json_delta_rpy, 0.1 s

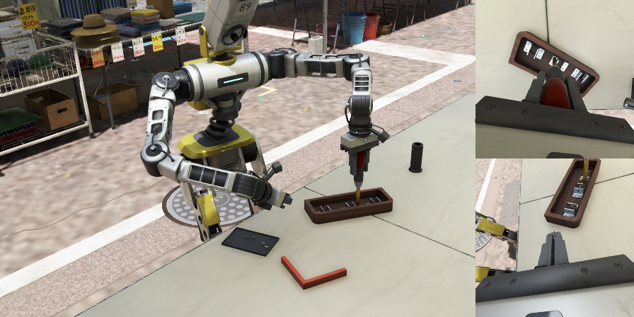R 478 -34 96, -20 79 -58, 97 24 -1, 2. L 537 195 157, 1 1 -100, -2 -100 -1, 35. Base. Camera 1668 -807 930, -80 41 -43, 48 87 -6

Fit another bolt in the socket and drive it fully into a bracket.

{"right": {"grip": 0.04}, "left": {"grip": 0.22}}
